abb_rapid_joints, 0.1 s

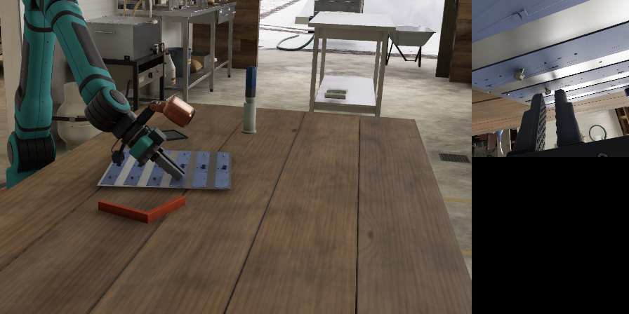R joints 60 19 103 64 41 -96, 593 -659 27, 75 -12 -65, 16 99 0, 11. Base. Camera 666 -2103 502, 4 96 -29, 100 -3 3
MoveAbsJ [60.1,19.1,102.9,64.0,41.3,-95.6], vmax, fine, tool0;
g_MoveTo 11.5;
Set_base [0.0,0.0,0.0];

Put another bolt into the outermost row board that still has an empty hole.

MoveAbsJ [60.2,18.0,101.9,61.8,42.6,-93.0], vmax, fine, tool0;
Set_base [-0.1,0.2,0.0];
